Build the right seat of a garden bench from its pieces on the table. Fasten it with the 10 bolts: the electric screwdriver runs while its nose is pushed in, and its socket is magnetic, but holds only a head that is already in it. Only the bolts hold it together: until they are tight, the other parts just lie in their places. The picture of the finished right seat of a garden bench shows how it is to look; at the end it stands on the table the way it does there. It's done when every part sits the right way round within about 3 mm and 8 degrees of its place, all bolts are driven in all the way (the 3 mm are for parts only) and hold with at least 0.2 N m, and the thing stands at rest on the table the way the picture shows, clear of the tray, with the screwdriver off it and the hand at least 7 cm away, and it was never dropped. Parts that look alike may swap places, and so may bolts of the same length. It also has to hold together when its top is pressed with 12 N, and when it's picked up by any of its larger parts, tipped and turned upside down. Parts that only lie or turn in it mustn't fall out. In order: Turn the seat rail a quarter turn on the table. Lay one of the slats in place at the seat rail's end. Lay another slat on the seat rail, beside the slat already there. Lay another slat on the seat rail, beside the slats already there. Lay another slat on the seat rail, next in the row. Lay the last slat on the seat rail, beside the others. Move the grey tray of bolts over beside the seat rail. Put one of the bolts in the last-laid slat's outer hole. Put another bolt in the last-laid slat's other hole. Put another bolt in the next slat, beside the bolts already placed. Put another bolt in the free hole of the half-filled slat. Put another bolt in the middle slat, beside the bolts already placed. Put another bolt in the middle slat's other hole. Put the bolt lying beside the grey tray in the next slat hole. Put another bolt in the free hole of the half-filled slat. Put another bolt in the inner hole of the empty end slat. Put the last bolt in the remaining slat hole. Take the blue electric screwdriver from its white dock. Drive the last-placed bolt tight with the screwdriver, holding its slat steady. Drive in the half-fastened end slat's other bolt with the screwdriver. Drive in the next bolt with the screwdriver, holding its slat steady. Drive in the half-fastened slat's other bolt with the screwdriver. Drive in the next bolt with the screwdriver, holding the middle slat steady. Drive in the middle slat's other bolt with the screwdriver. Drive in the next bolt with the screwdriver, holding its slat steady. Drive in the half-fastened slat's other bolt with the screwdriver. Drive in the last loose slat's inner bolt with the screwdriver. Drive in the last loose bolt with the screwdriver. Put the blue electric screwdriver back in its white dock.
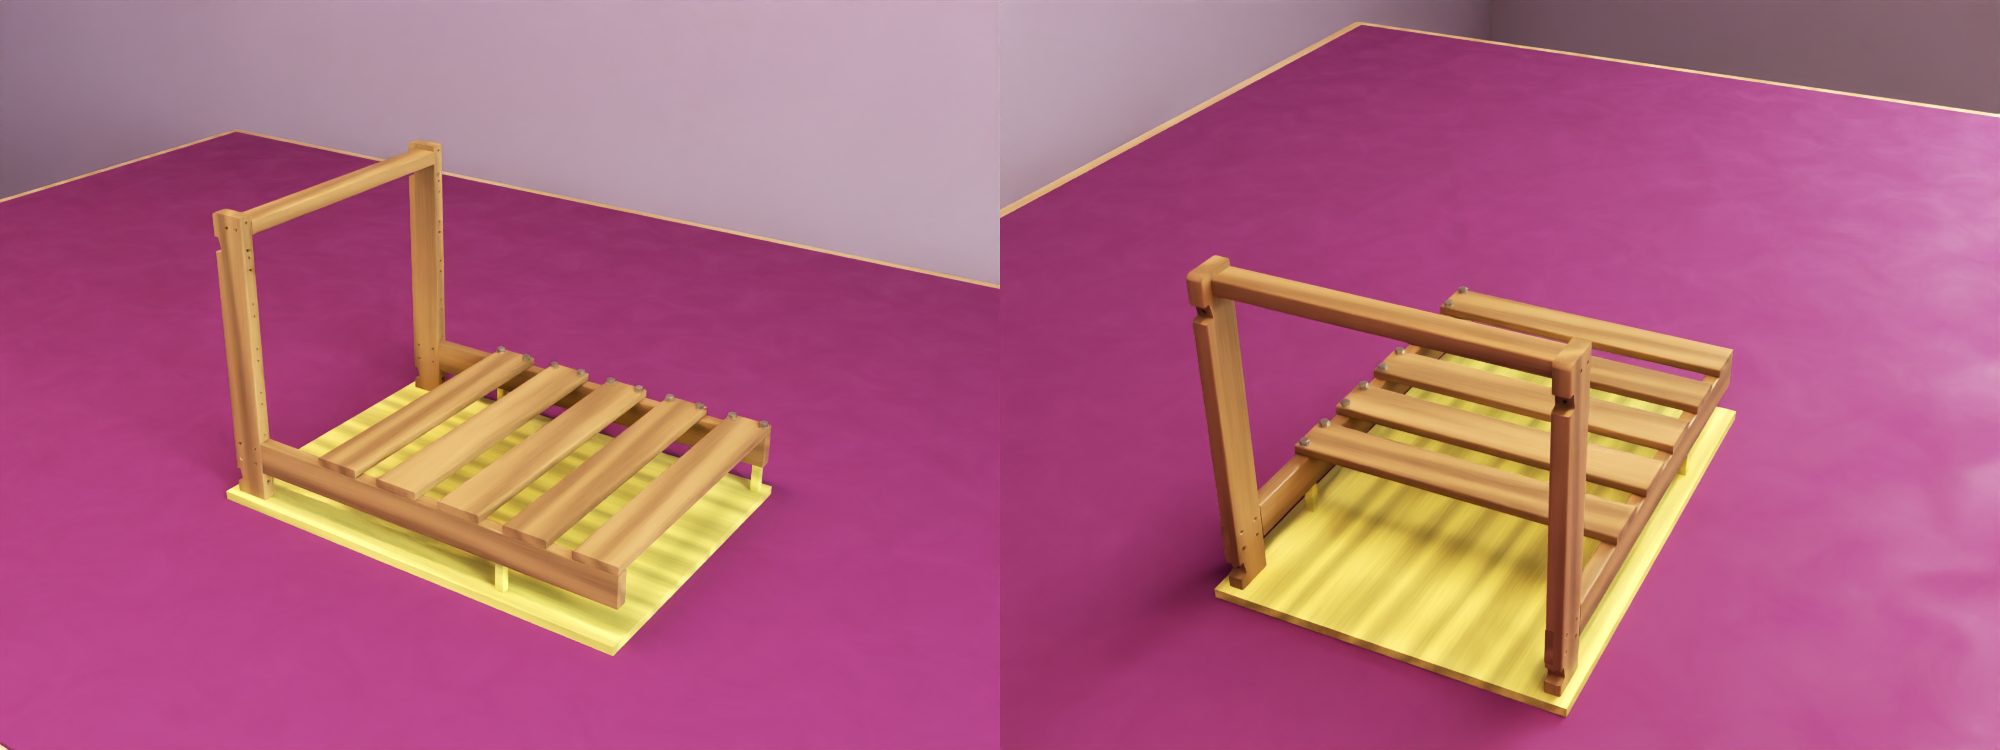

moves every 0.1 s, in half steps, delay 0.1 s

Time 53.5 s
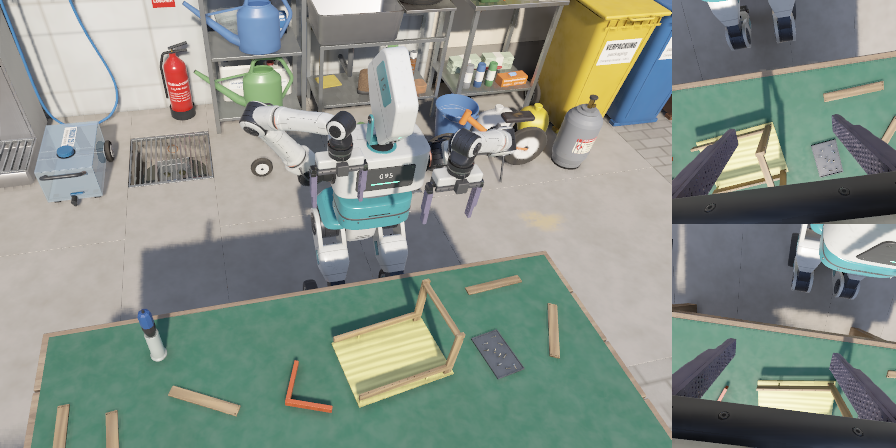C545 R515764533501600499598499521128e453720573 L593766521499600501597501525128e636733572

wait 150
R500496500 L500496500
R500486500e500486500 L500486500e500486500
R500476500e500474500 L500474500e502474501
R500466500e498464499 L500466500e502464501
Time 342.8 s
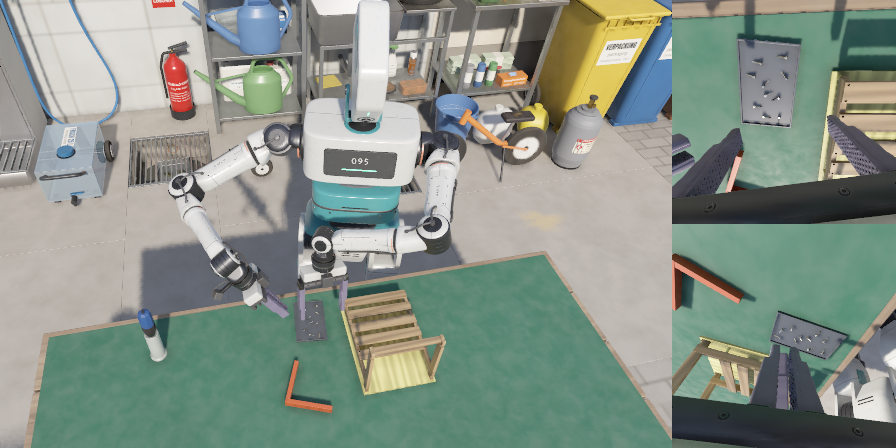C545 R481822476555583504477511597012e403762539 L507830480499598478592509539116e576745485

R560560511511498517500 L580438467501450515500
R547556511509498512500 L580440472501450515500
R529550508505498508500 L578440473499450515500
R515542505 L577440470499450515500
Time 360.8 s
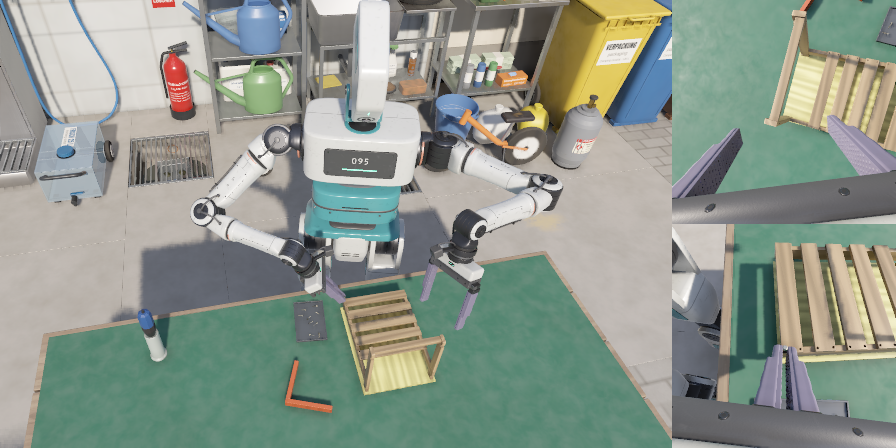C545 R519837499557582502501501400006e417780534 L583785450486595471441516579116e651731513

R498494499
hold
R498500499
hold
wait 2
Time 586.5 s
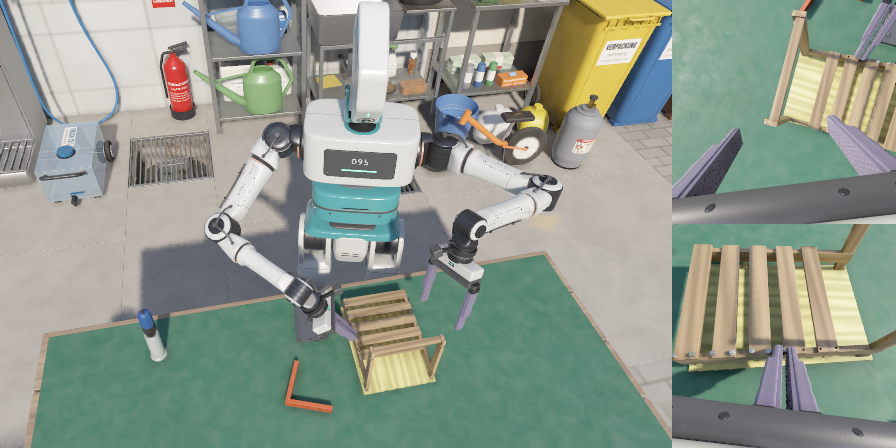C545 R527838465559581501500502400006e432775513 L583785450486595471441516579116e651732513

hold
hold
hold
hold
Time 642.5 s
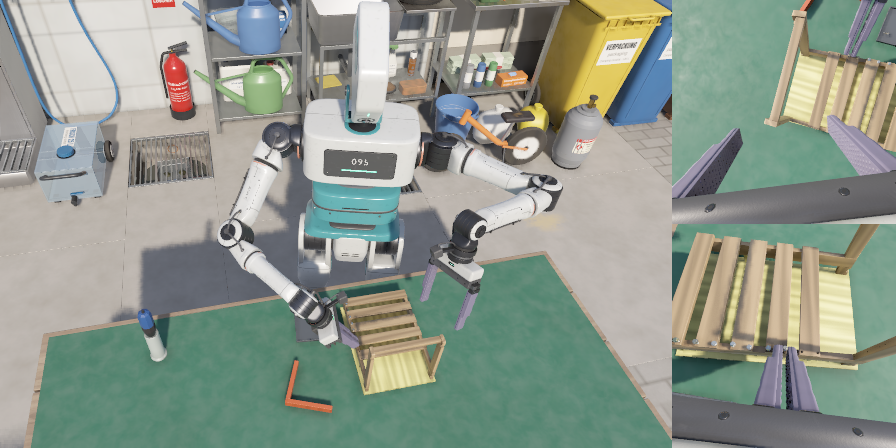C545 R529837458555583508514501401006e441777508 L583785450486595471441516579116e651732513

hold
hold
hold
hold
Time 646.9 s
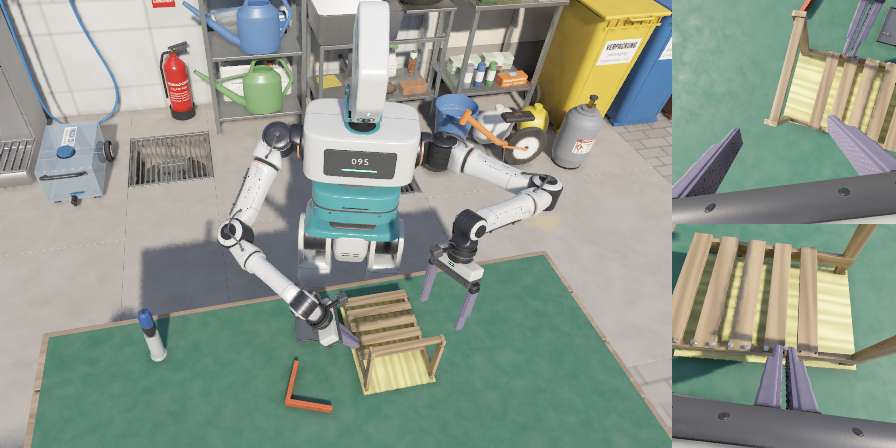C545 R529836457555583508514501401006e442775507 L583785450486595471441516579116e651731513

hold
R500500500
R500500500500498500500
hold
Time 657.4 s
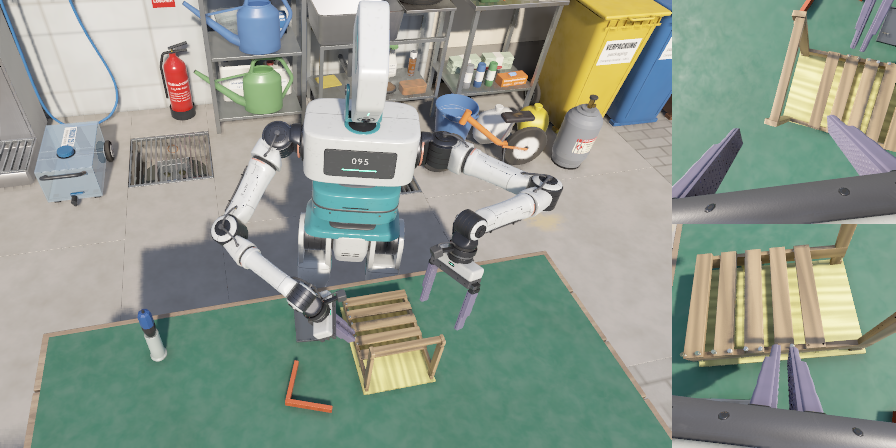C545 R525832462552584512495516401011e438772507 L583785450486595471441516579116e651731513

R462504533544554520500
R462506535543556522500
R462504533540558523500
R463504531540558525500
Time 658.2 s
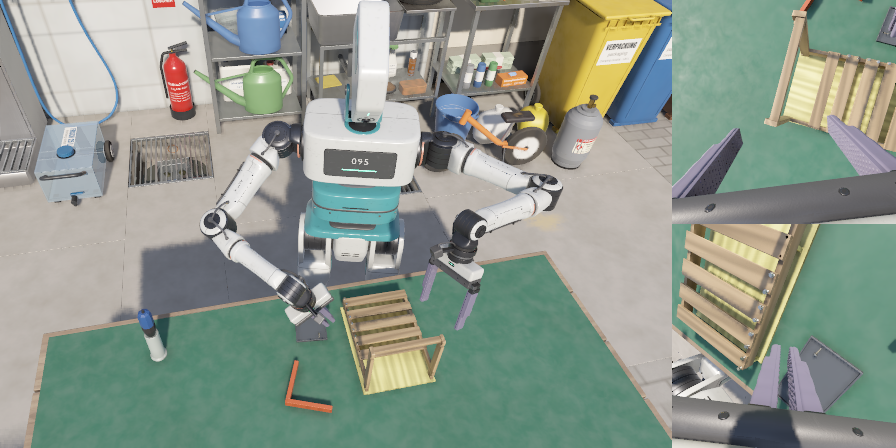C545 R509833478538589527417546467011e430769510 L583785450486595471441516579116e651731513

R464506534533560531500
R464506534531560532500
R466508535530558534500
R466508535528554534500
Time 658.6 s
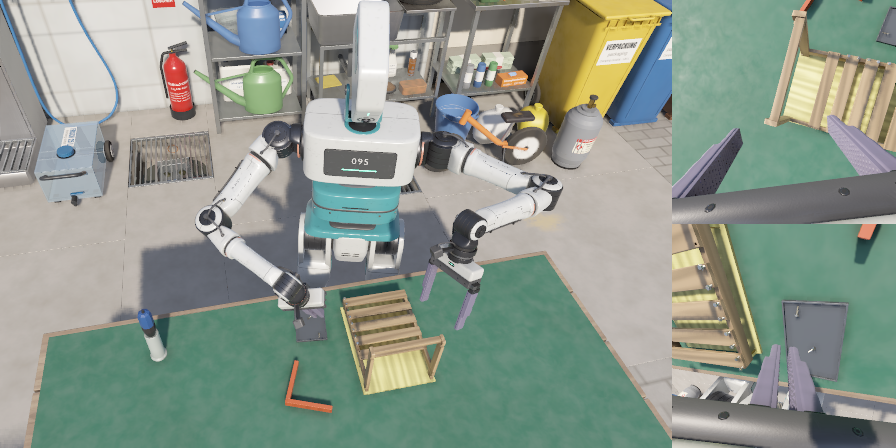C545 R501834485530589533405525518011e426768512 L583785450486595471441516579116e651731513

R471512528524546528500
R475520523518538521500
R484524515512524515500
R493524508505512508500
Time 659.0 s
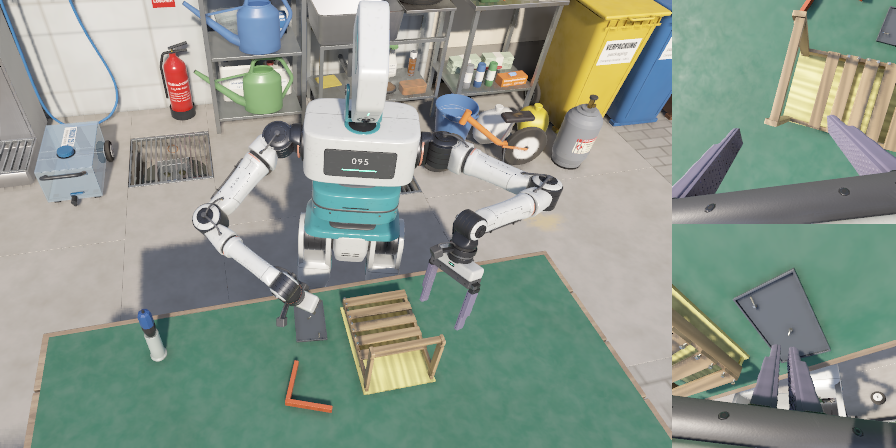C545 R496837491525589539414502551011e424768514 L583785450486595471441516579116e651731513

R499522504
R500516500
hold
hold
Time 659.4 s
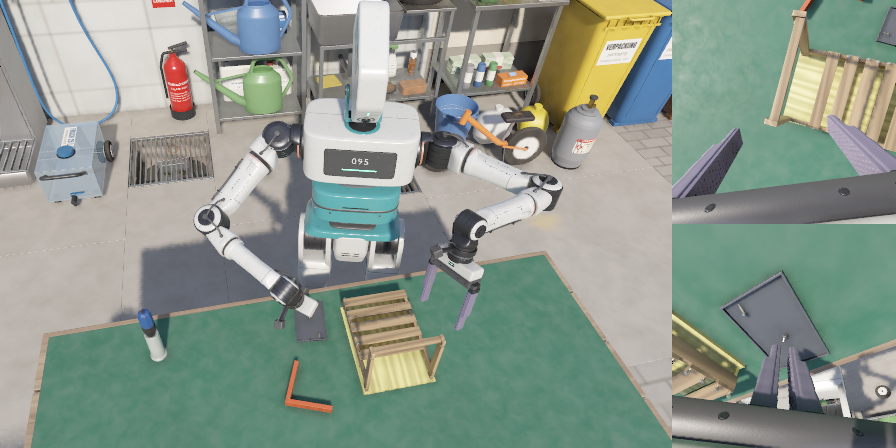C545 R495841492524589539416499554011e424770515 L583785450486595471441516579116e651731513

hold
hold
R500500500
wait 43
R500504500505502498500
R500506500511504493500
R502512501520506486500
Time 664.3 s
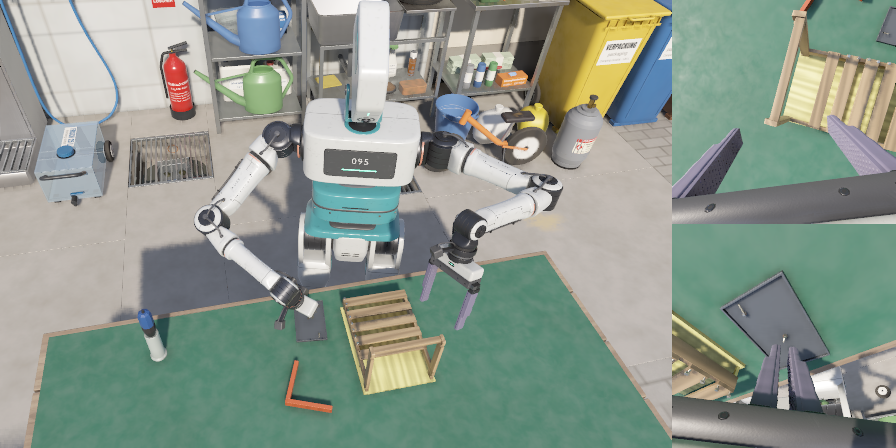C545 R495842492525588540416499554011e425770515 L583785450486595471441516579116e651731513

R504516501528506481500
R504516501530506481500
R503516499524506485500
R500514500514504490500
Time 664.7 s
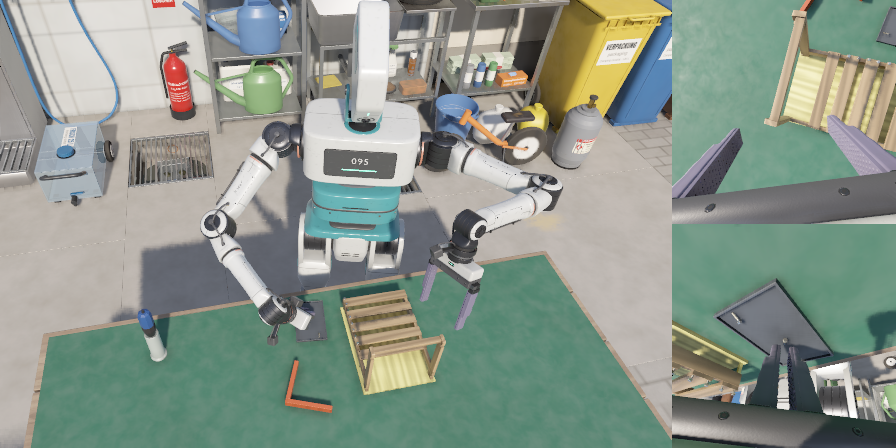C545 R496844492537575555418498558011e429774514 L583785450486595471441516579116e651731513

R500512500506502496500
R500508500
R500506500
hold
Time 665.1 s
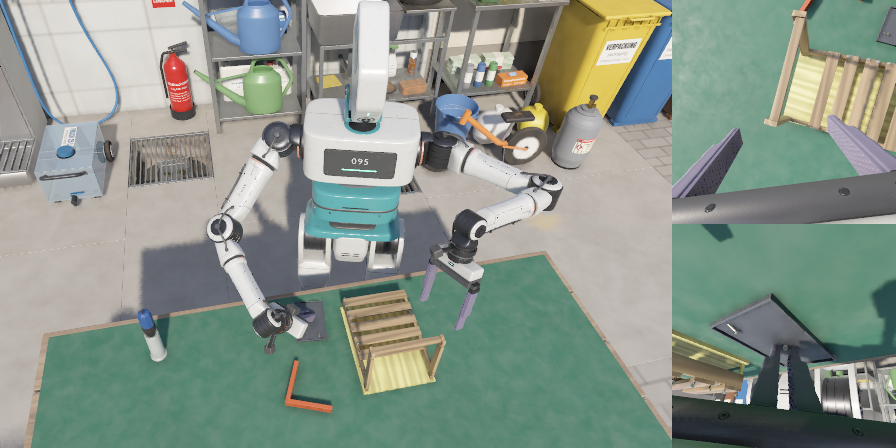C545 R496847492542569559419498559011e433777513 L583785450486595471441516579116e651731513

R500502500500500500489
hold
hold
hold
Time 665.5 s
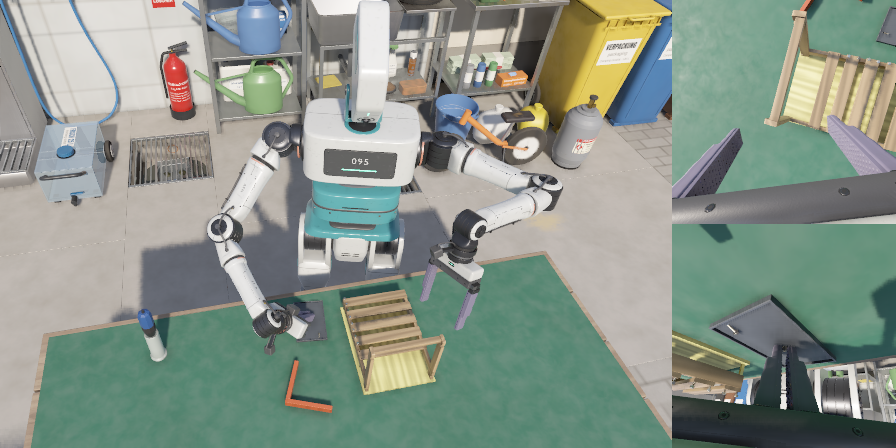C545 R496847491542568560419498559006e433777513 L583785450486595471441516579116e651731513

hold
R500500500
R500494500
R502482501
R503472497498498499500
R506466494492494493500
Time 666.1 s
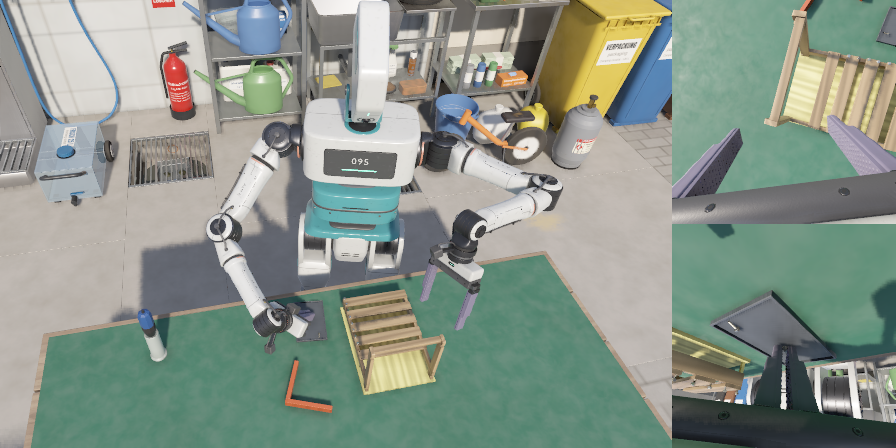C545 R496845492542569559419498559006e432776513 L583785450486595471441516579116e651731513

R510466489488488487500
R518474481478480479500
R527480474470472472500
R531484467462466469500
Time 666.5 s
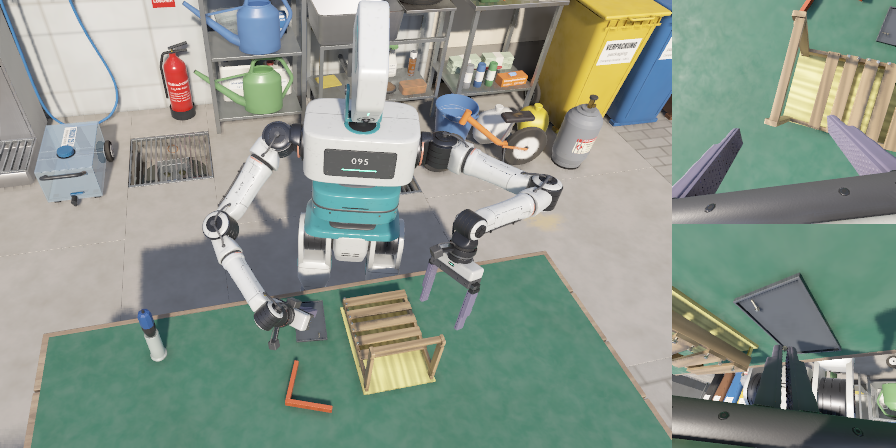C545 R498839489543571556415512550006e430774513 L583785450486595471441516579116e651731513

R535484464457460467500
R537484462453458466500
R536486464453458466500
R536486464453458470500
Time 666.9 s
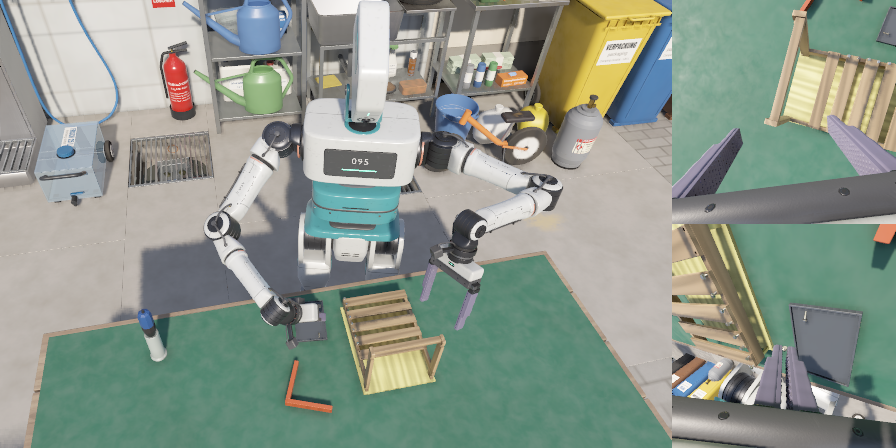C545 R505835482546576545412545514006e432773511 L583785450486595471441516579116e651731513

R536484464453458472500
R535484462452458474500
R533484461451456476500
R535484462450454480500
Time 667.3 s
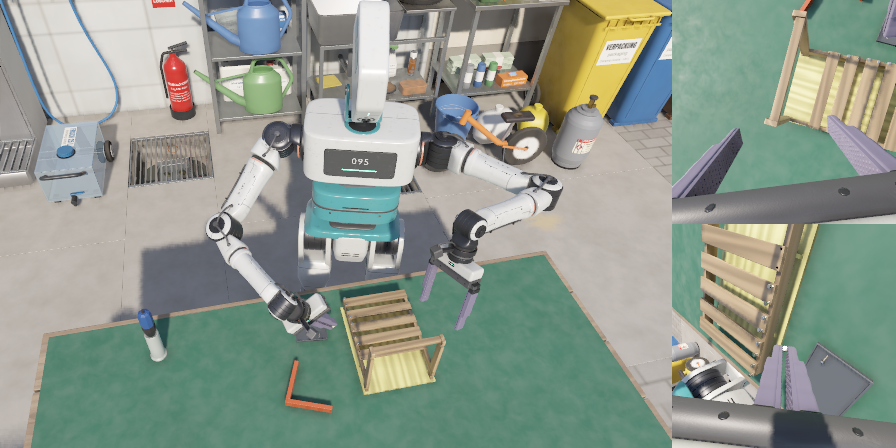C545 R513833473551580533427560467006e434773510 L583785450486595471441516579116e651731513

R536484464449456482500
R536486464449456483500
R535486464448454485500
R534486465449454488500
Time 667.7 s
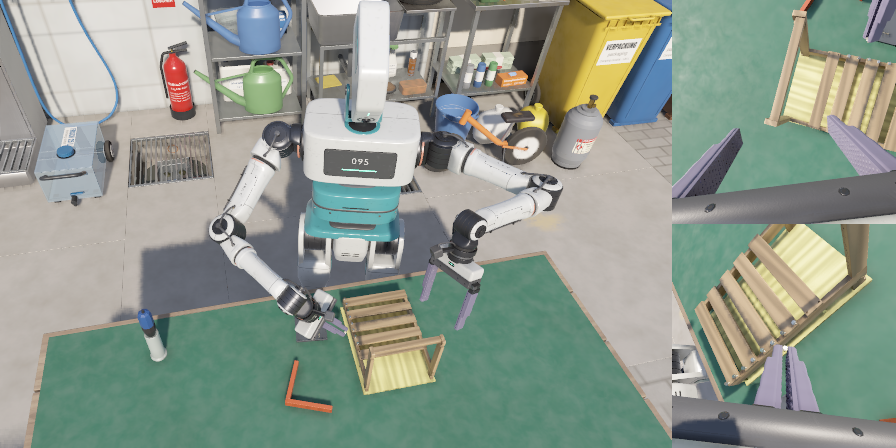C545 R520830464553583519455547424006e436773508 L583785450486595471441516579116e651731513

R534488465450456490500
R531494469456460492500
R525500473463466495500
R518510481474478497500
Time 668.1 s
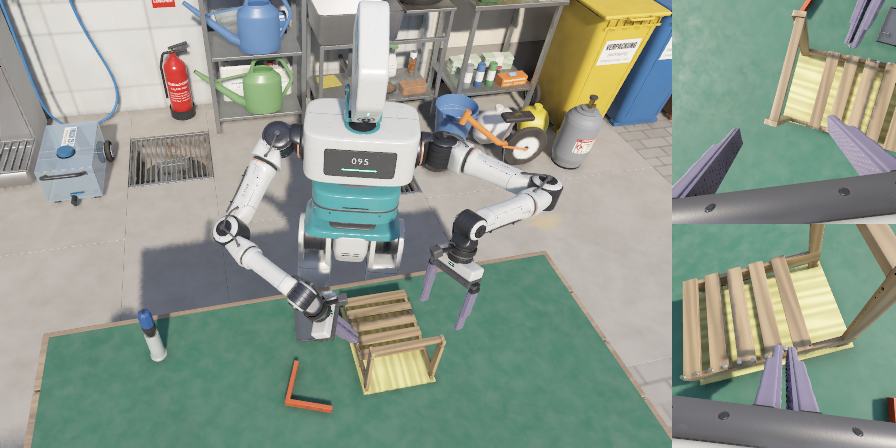C545 R528827456555583507488516402006e440772506 L583785450486595471441516579116e651731513

R510520489484486498500
R506524496492494499500
R503524499
R500520500
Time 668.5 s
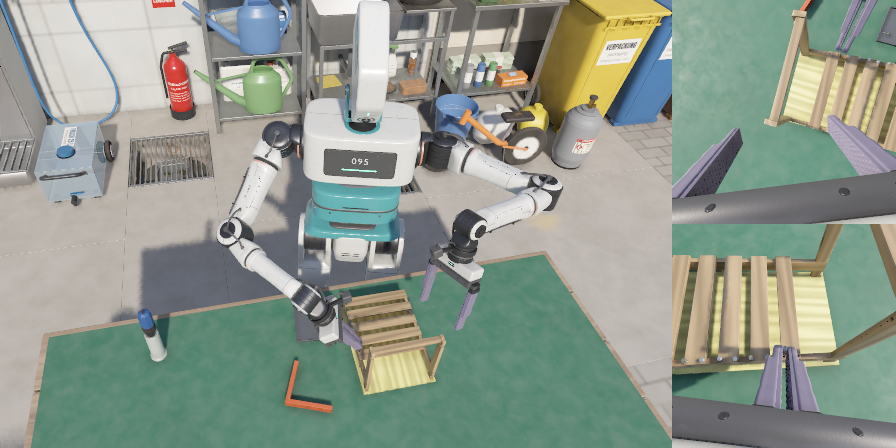C545 R531831453556583502501501400006e442773506 L583785450486595471441516579116e651731513

R500512500500500500500
hold
R500502500
hold
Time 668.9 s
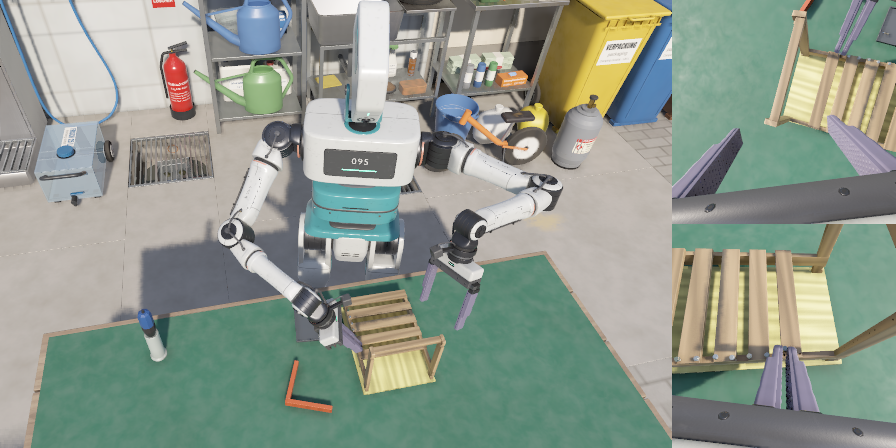C545 R531834453556583501501501400006e442775506 L583785450486595471441516579116e651731513

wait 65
R498502499
R496506499
R494506498
R496504499
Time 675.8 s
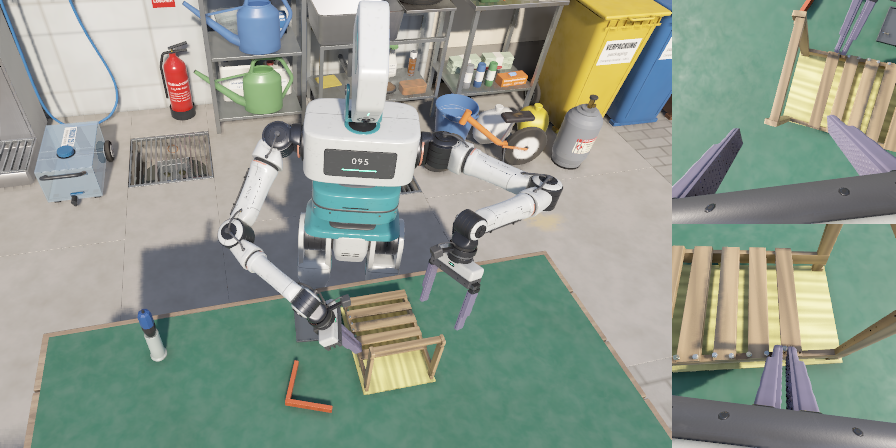C545 R530835453556583501501501400006e442775506 L583785450486595471441516579116e651731513

R498504499
R500506500
R500508500
R500508500
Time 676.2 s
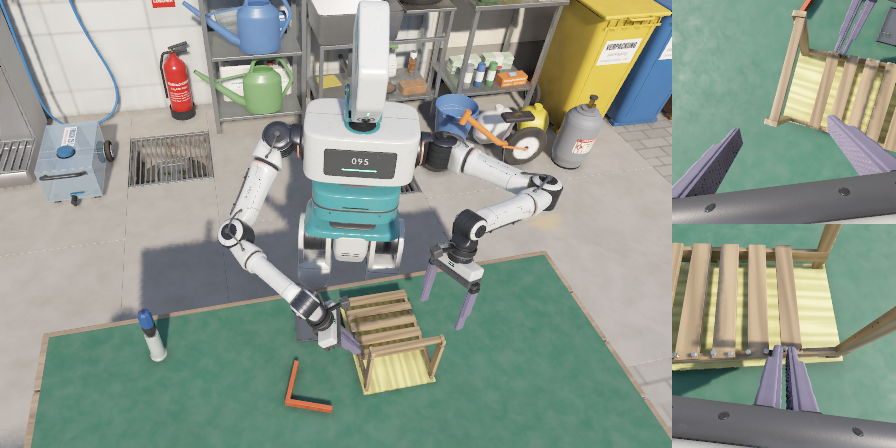C545 R530836452556583501501501400006e442775507 L583785450486595471441516579116e651731513

R500510500
R500510500
R500494500
hold
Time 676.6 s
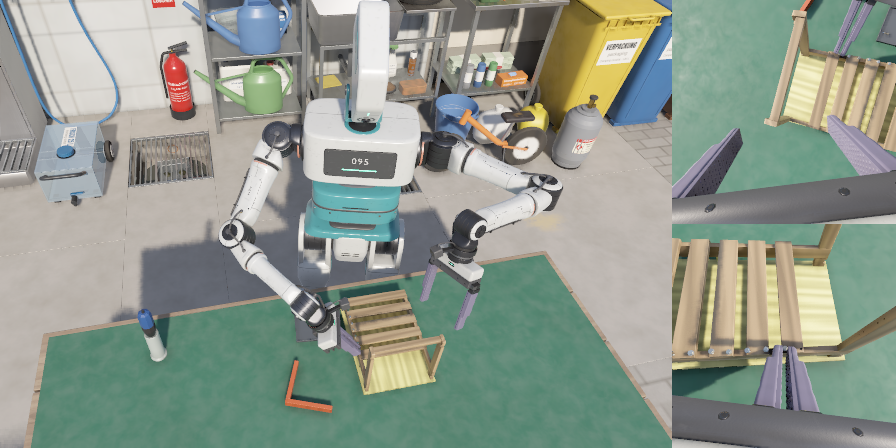C545 R530838453556583501501501400006e443776507 L583785450486595471441516579116e651731513

hold
hold
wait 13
R501500503
hold
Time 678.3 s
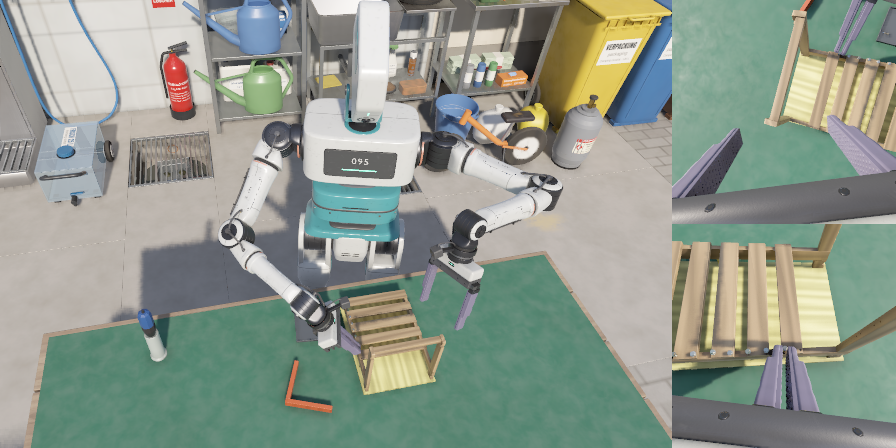C545 R530836452556583501501501400006e442775507 L583785450486595471441516579116e651731513

R501502503
R500502500
R498502499
hold
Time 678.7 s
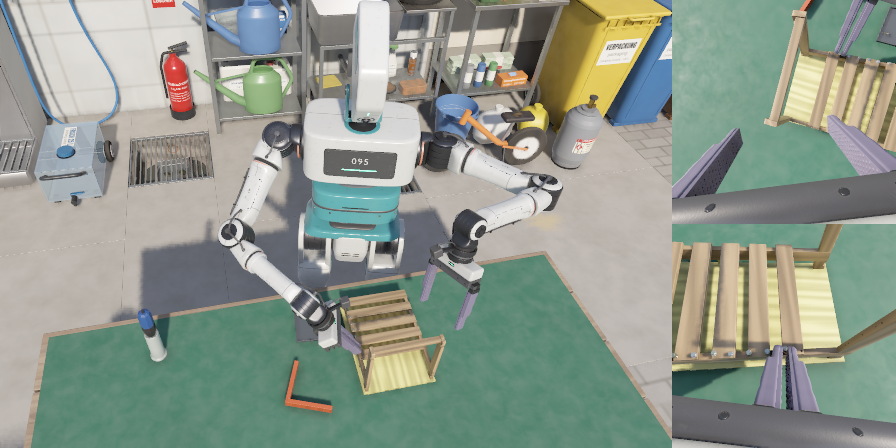C545 R530836453556583501501501400006e442775507 L583785450486595471441516579116e651731513

R499502497
R501502498
hold
hold
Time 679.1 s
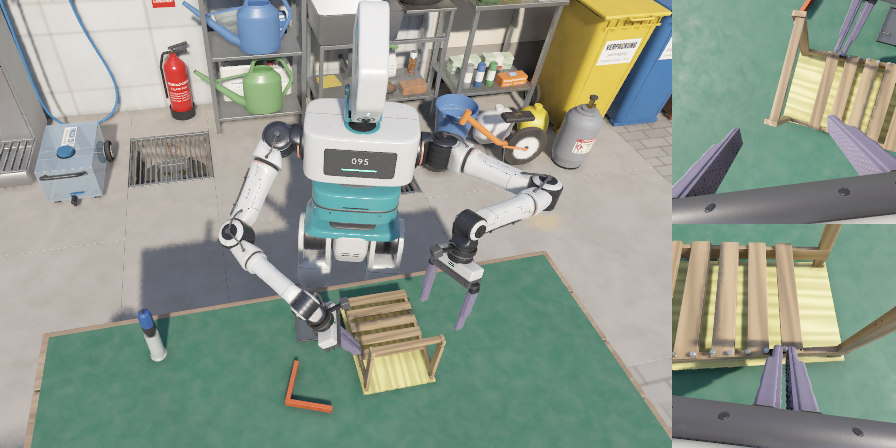C545 R530837453556583501501501400006e442775507 L583785450486595471441516579116e651731513

hold
hold
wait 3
Re497494497
R499502502
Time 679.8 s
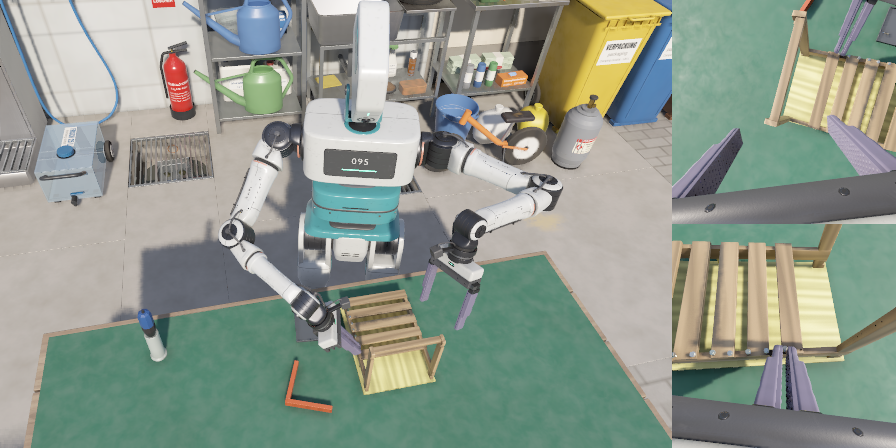C545 R530837453556583501501501400006e442775507 L583785450486595471441516579116e651731513

hold
R499504502
R499506502
hold
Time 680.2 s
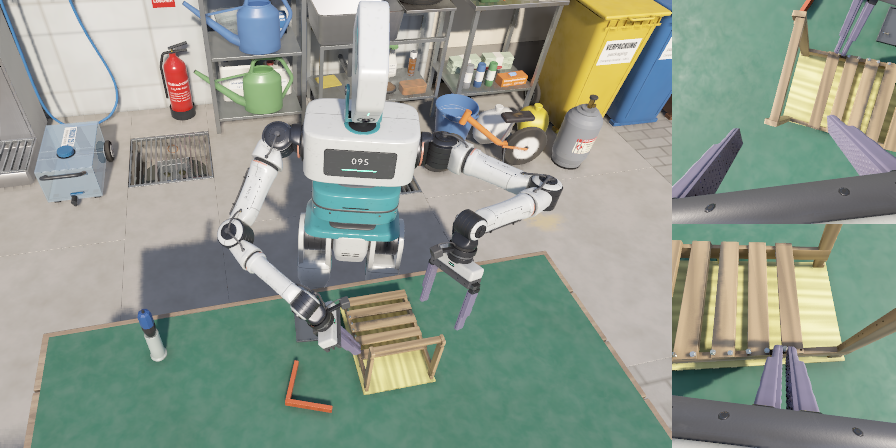C545 R530837453556583501501501400006e442775507 L583785450486595471441516579116e651731513

hold
hold
hold
hold
hold
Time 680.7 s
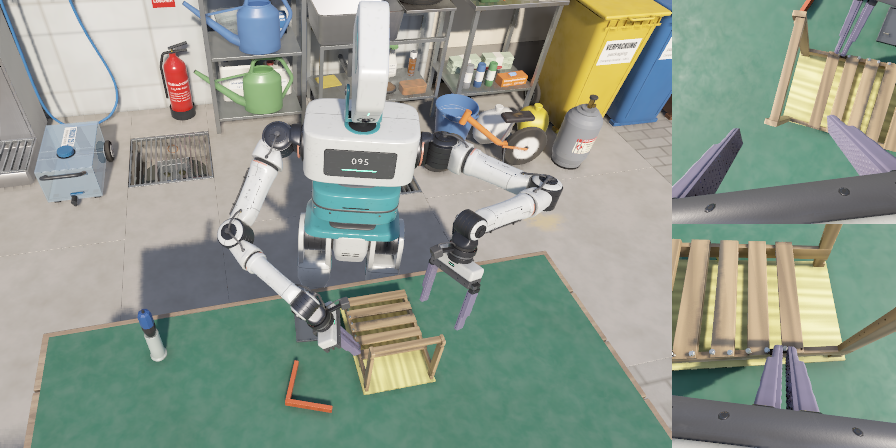C545 R530838453556583501500501400006e442775507 L583785450486595471441516579116e651731513

hold
hold
hold
hold
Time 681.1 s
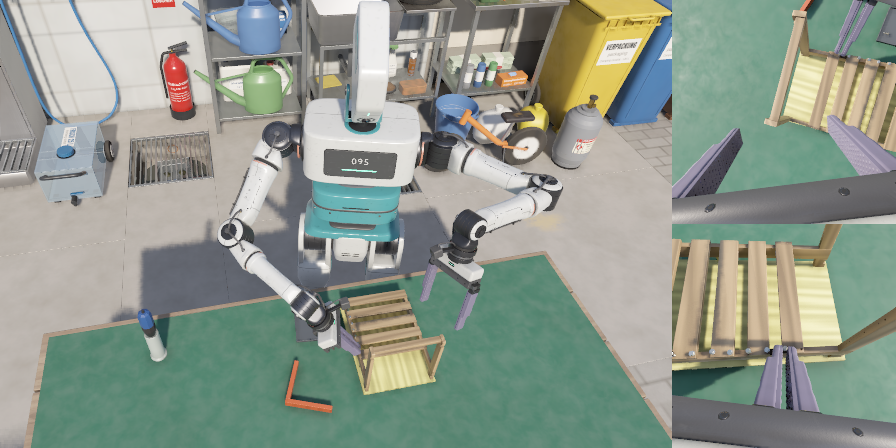C545 R530838453556583501500501400006e442775507 L583785450486595471441516579116e651731513

hold
hold
hold
hold
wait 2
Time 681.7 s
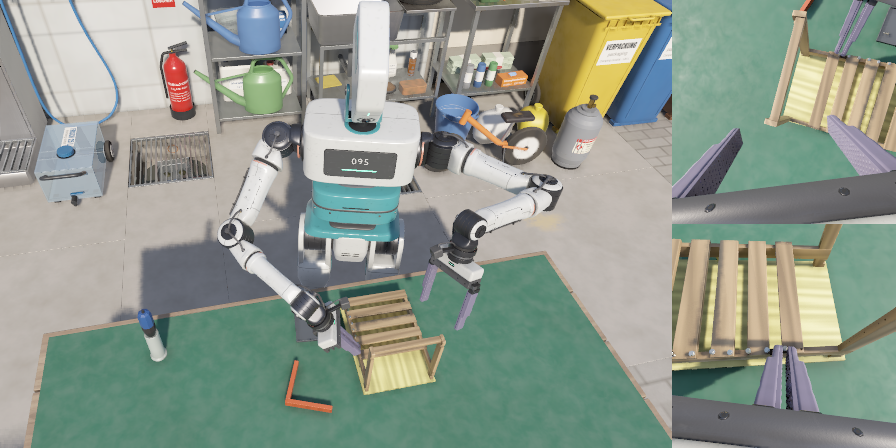C545 R530838453556583501500501400006e442775507 L583785450486595471441516579116e651731513

hold
hold
hold
hold
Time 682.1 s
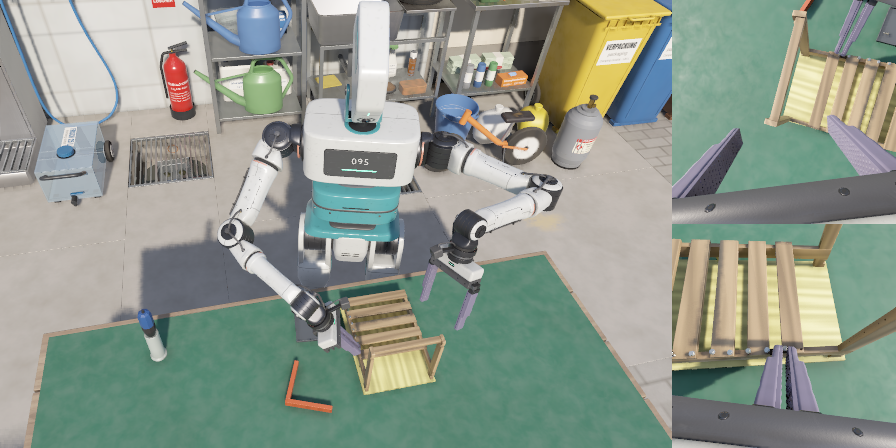C545 R530838453556583501500501400006e442775507 L583785450486595471441516579116e651731513

hold
hold
hold
hold
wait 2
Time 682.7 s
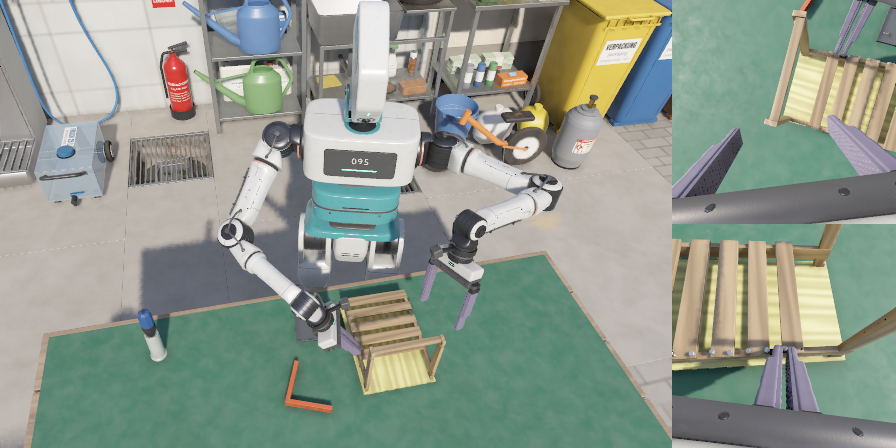C545 R530838453556583501500501400006e442775507 L583785450486595471441516579116e651731513

hold
hold
hold
hold
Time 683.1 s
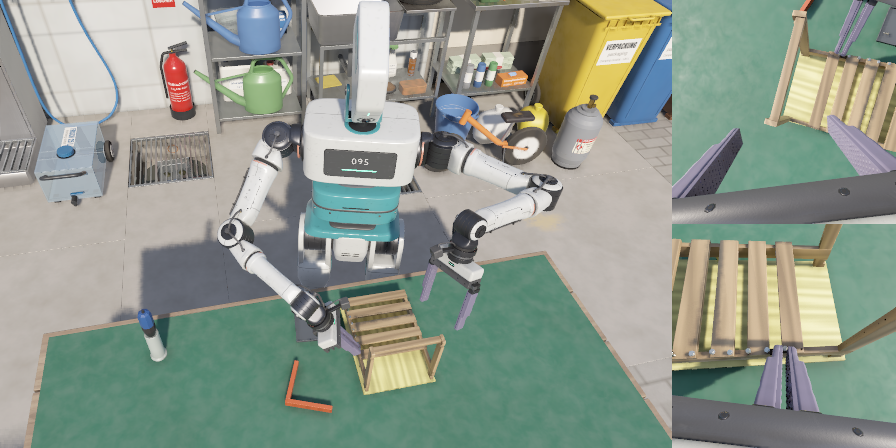C545 R530838453556583501500501400006e442775507 L583785450486595471441516579116e651731513

hold
hold
hold
hold
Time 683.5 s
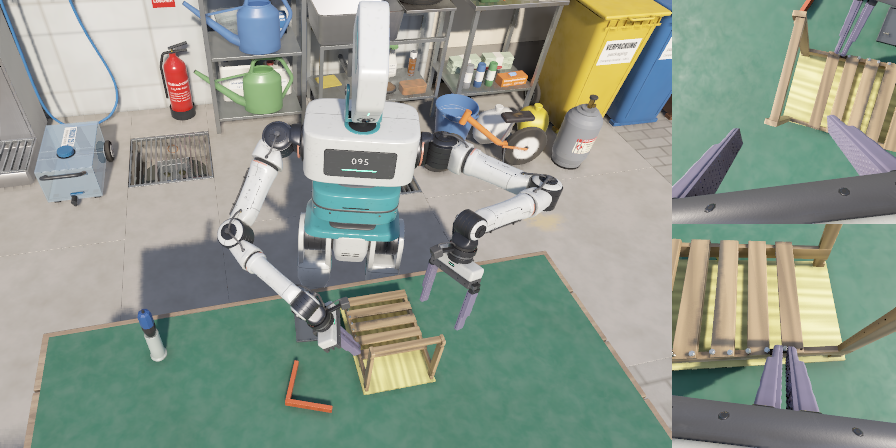C545 R530838453556583501500501400006e442775507 L583785450486595471441516579116e651731513

hold
hold
hold
hold
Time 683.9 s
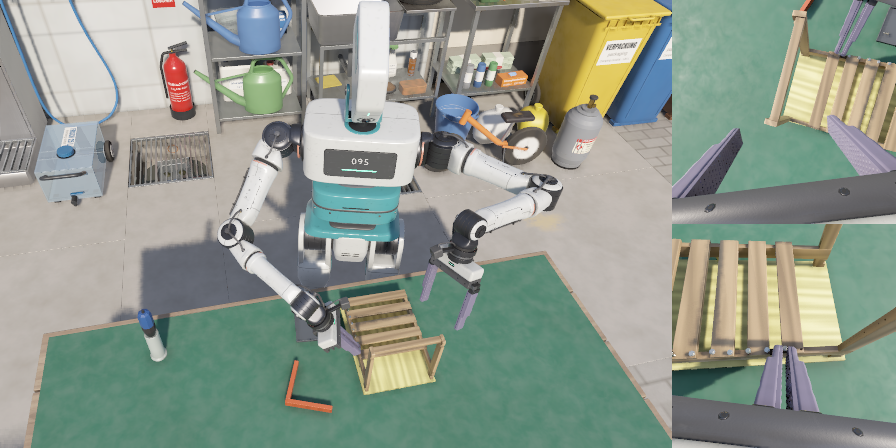C545 R530838453556583501500501400006e442775507 L583785450486595471441516579116e651731513

hold
hold
hold
hold
hold
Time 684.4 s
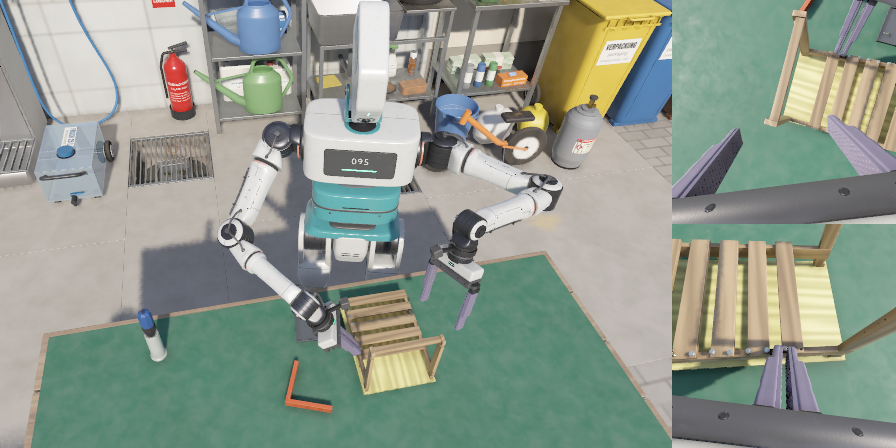C545 R530838453556583501500501400006e442775507 L583785450486595471441516579116e651731513

hold
hold
hold
hold
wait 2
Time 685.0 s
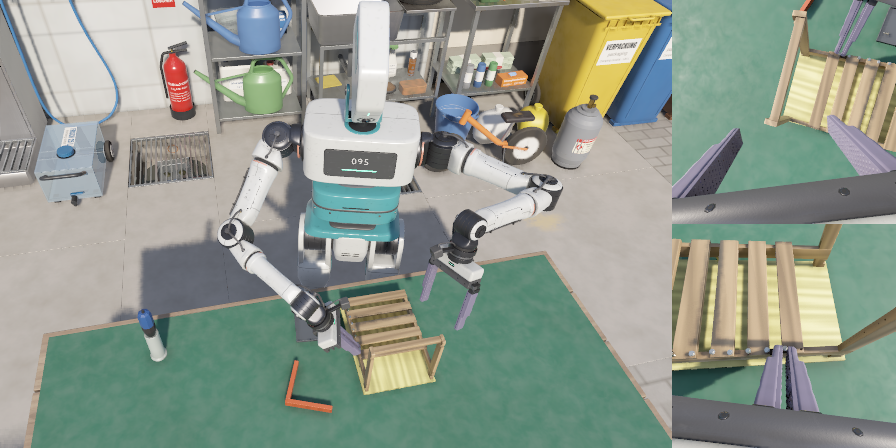C545 R530838453556583501500501400006e442775507 L583785450486595471441516579116e651731513

hold
hold
hold
hold
hold
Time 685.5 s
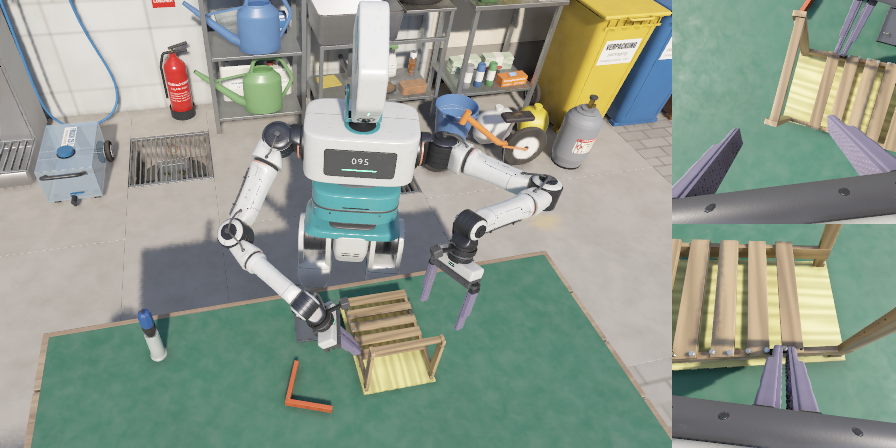C545 R530838453556583501500501400006e442775507 L583785450486595471441516579116e651731513

hold
hold
hold
hold
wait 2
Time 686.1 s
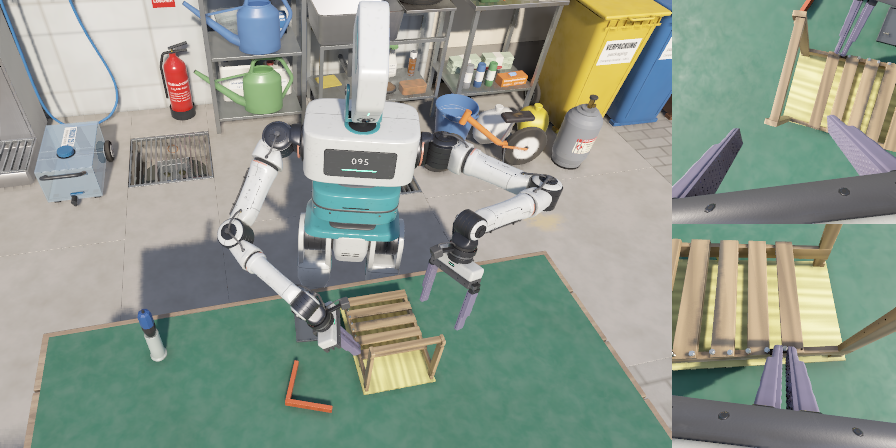C545 R530838453556583501500501400006e442775507 L583785450486595471441516579116e651731513

hold
hold
hold
hold
hold
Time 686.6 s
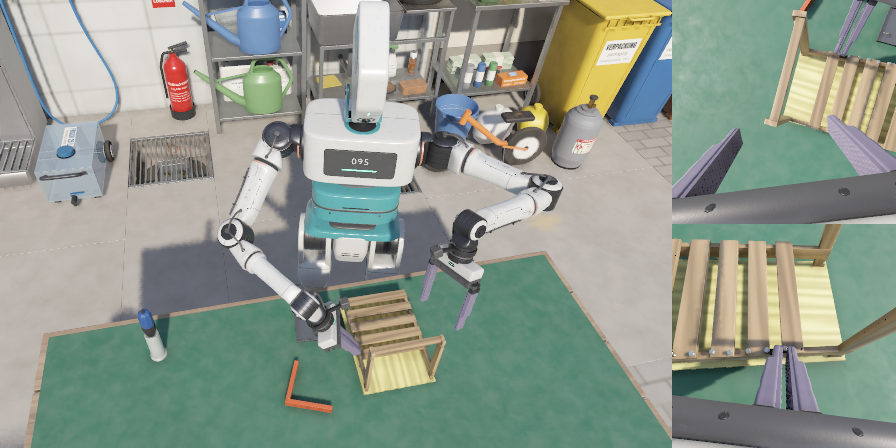C545 R530838453556583501500501400006e442775507 L583785450486595471441516579116e651731513

hold
R500500500500498500515
R500500500500498500505
hold
hold
